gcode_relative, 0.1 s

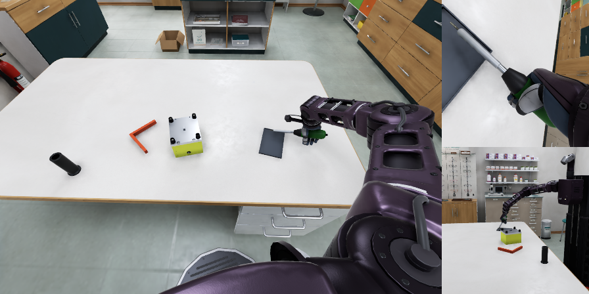R 447 -503 799, -44 6 -90, 62 -71 -34, 0, tips 13 35 101, 18 37 104, 4 31 102, -10 38 102, -24 40 91. Base. Head -18 54. Camera 121 -27 1397, 56 -18 -81, -31 -95 0

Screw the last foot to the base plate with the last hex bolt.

G91 G1 X0.2 Y0.5 Z0.5 A0.0 B0.1 C0.5 S0.0
